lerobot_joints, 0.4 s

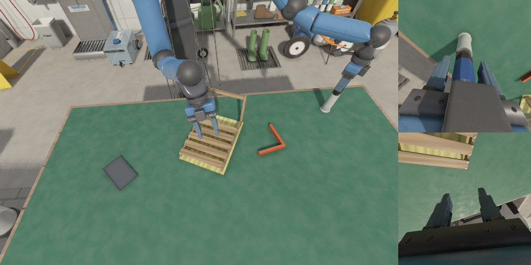R joints 5 8 112 2 -95 27, 556 -250 233, 42 0 -91, 48 85 22, 50. L joints 20 44 46 0 -91 -9, 636 420 169, -2 0 -100, 18 -98 0, 56. Torso joints 760. Base. Camera 898 -458 802, -52 26 -81, 53 85 -6
{"right_j1.pos": 5.1, "right_j2.pos": 8.3, "right_j3.pos": 111.6, "right_j4.pos": 1.9, "right_j5.pos": -95.0, "right_j6.pos": 27.5, "right_grip.pos": 53, "left_j1.pos": 20.1, "left_j2.pos": 44.0, "left_j3.pos": 46.1, "left_j4.pos": 0.1, "left_j5.pos": -90.8, "left_j6.pos": -9.5, "left_grip.pos": 59, "t1.pos": 759.6, "forward.pos": 0.0, "left.pos": 0.0, "turn_left.pos": 0.0}

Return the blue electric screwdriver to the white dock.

{"right_j1.pos": 5.1, "right_j2.pos": 8.4, "right_j3.pos": 111.6, "right_j4.pos": 1.9, "right_j5.pos": -95.0, "right_j6.pos": 27.5, "right_grip.pos": 53, "left_j1.pos": 20.1, "left_j2.pos": 44.0, "left_j3.pos": 56.1, "left_j4.pos": 0.1, "left_j5.pos": -100.8, "left_j6.pos": -9.5, "left_grip.pos": 59, "t1.pos": 759.6, "forward.pos": 0.0, "left.pos": 0.0, "turn_left.pos": 0.0}
